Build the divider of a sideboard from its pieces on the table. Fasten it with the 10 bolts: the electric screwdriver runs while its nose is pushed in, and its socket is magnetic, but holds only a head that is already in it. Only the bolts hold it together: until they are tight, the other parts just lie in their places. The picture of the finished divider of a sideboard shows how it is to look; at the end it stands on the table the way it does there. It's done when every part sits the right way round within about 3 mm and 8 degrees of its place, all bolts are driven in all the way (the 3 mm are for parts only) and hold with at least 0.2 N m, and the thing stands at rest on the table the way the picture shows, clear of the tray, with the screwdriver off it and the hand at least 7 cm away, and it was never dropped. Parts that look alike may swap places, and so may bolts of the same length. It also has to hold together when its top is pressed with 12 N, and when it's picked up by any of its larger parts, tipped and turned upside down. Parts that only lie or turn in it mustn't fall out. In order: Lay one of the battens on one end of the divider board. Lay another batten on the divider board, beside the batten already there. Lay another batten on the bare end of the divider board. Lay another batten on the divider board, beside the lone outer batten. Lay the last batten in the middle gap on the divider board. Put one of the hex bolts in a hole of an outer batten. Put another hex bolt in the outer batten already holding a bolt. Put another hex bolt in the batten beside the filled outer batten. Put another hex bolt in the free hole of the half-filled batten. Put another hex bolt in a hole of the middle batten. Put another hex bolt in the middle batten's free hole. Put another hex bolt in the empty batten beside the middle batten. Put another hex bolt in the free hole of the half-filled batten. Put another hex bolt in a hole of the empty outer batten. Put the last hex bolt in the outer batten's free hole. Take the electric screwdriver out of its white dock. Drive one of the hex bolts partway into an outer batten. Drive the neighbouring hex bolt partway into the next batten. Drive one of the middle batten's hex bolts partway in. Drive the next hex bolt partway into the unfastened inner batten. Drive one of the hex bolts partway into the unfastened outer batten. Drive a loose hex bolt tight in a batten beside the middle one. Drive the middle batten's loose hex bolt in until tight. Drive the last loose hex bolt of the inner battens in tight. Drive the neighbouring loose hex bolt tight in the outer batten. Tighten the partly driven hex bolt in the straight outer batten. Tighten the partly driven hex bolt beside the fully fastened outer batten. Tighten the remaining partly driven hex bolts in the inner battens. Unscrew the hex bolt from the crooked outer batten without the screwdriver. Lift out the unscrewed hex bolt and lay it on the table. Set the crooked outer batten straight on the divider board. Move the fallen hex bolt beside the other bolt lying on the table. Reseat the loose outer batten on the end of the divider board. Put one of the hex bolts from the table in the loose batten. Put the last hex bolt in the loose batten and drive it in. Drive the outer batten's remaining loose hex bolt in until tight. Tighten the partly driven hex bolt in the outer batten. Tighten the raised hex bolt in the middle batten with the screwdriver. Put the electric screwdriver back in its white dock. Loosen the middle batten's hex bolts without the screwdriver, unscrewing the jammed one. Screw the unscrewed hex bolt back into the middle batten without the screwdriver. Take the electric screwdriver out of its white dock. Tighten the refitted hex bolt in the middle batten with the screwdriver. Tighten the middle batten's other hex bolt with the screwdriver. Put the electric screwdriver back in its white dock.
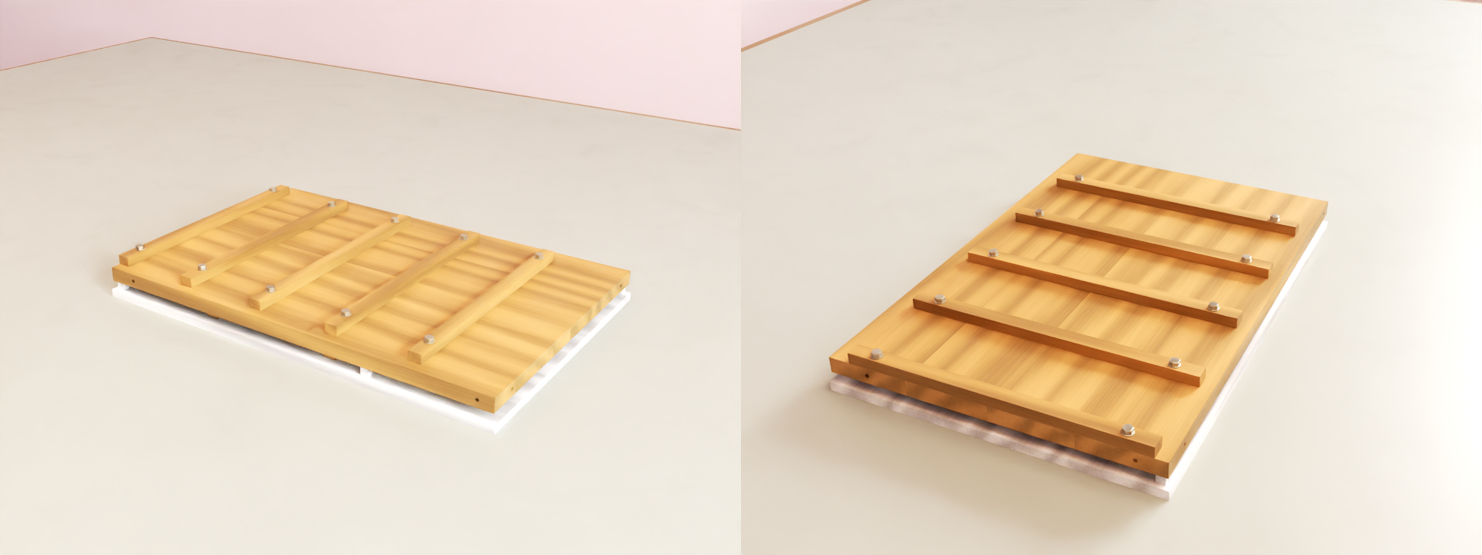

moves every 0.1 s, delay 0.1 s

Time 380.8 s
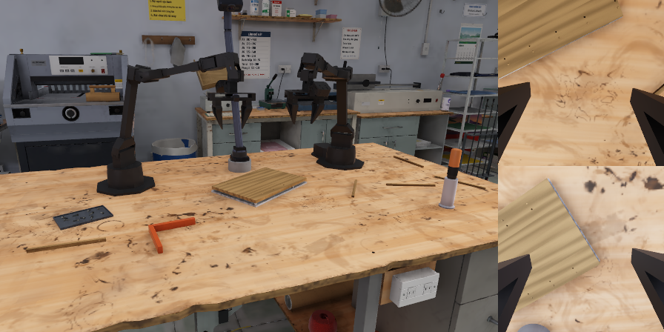C517 R488560537499600501406499465066 L551560558501600501594499534066

R500493500499500498500 L500492501498500501500
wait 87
R498492500 L499494501
R495492500499499498500 L496499502499499501500
R488494499499496498495 L490505504500498500500
R475498498499492499500 L478512510501495500500
R462502496499487499490 L465519516501492499500
R450507494500484499500 L453525522501490499500
R443513494500482499494 L447528526500488499500
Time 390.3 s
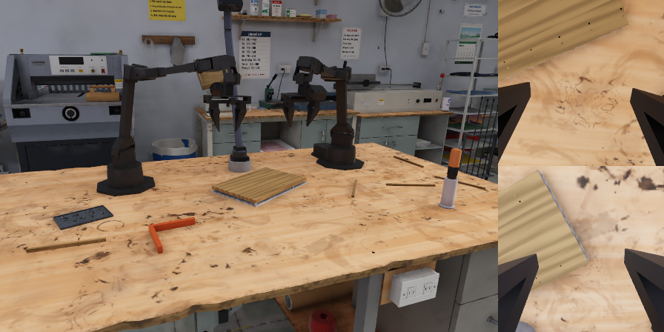C517 R483562537497600501410497457056 L547563560502600503592498540066

R439516494500482498500 L445530528500488499500
R438518496499482497495 L444530527499487500500
R439519496499483496500 L444528525498487501500
R440519496498484495496 L443526524497486502500
R444518496497486495500 L442526523496485503500
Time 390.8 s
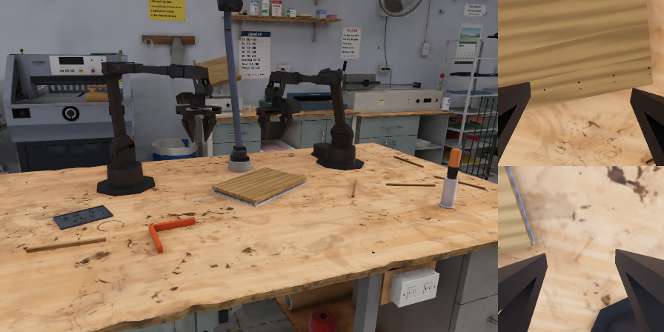C517 R460571535496600502425498434045 L525576570503600503582495557066

R452515497497489495500 L442524523496485504500
R466510498497493496500 L446523522496486504500
R480505499498496497500 L453519519497488504500
R490500499 L465512513497491504500
R496498499498499498503 L477504507
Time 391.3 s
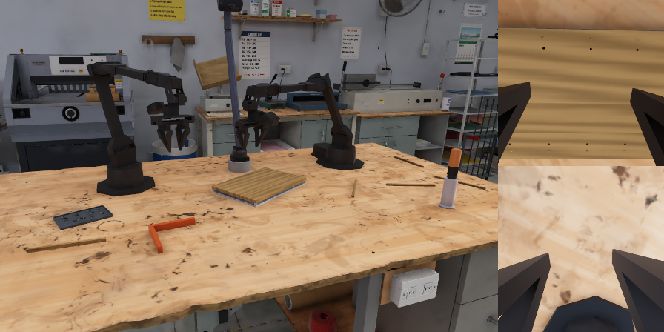C517 R443578534499600500435500424041 L504588580501600501568498573066

L488498501498497503500
R499496499498500498497
hold
hold
hold
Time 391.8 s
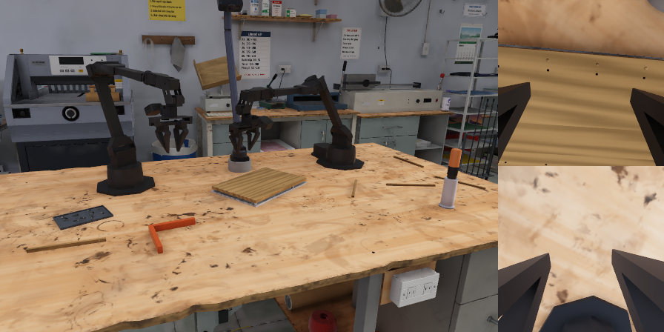C517 R442579534500600500436499423040 L499591583500600500565500576066

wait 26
L497492498
hold
hold
hold
hold
hold
hold
hold
hold
hold
hold
hold
hold
hold
hold
hold
hold
hold
hold
hold
hold
hold
R504496499499500499500 L500490498499499503500
R508497500499500499503 L506486497500497503500
R520499503500499500500 L519486494502492503500
R535501508501498501504 L536487489505486503500
R549503514501497501500 L551488483508480503500
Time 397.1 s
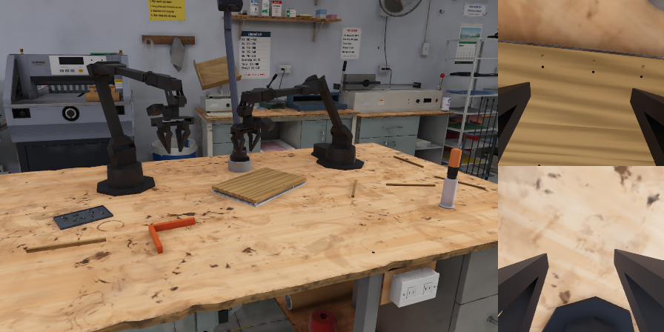C517 R444579534499600500436499423047 L502593582501600503562497579066

R558504521501497501503 L561491480510475503500
R562505527 L567495479511471503500
R562505531500498500503 L568496480511470503500
R561505535499498499500 L567497481510469504500
R559505538499498498504 L566497481510468505497
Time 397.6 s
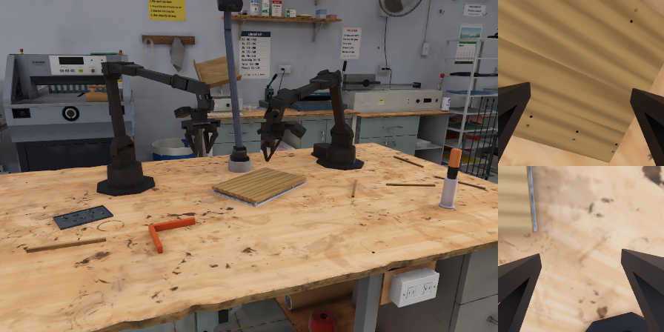C517 R465583544495600502438498422053 L527596575498598520530482594066

R557505542 L565497480510466505500
R554504544499499497503 L565497479509464506500
R552504547499500496500 L564497480509463506500
R549503550499501496503 L563497480508463507500
R547503553499501495500 L563497480507463507500
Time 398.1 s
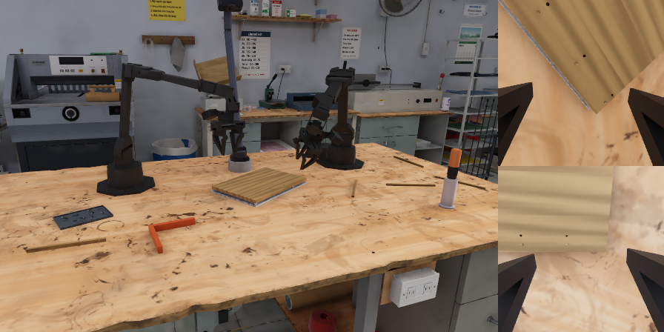C517 R485587561495600501438497422063 L554600567481593531485466593063

R544503556500501495503 L564498478506462507500
R540503556500501495500 L564501478506461507500
R535502553501501494500 L564505478507461507500
R528499543501501495500 L563507479507461508500
R520496530501501495500 L563508478506462508497
